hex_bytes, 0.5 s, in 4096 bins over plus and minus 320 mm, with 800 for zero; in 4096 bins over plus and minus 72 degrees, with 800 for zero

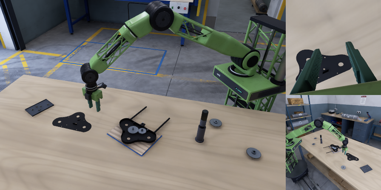R -281 853 1043, 0 100 0, 83 0 -56, 50. Base. Camera 923, 0 59 81, 100 0 0

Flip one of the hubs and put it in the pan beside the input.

7FC80280180080080084AA8C6267BD
